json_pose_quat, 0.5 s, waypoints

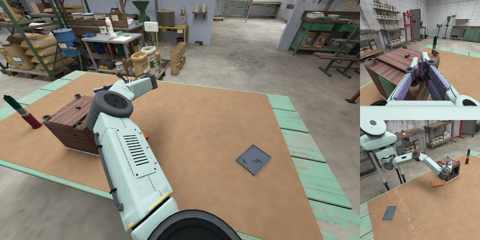R 684 527 233, -49 87 -11, 87 49 1, 6. Base. Head 14 43. Camera 236 20 583, 71 17 -68, 24 -97 0
{"arm": {"position": [0.684, 0.527, 0.233], "rotation": [0.575, -0.371, -0.645, -0.341], "gripper": 0.006}, "base": [0.000, 0.000, 0.000], "head": [0.242, 0.751]}

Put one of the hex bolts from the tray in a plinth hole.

{"arm": {"position": [0.685, 0.526, 0.226], "gripper": 0.004}, "head": [0.239, 0.751]}
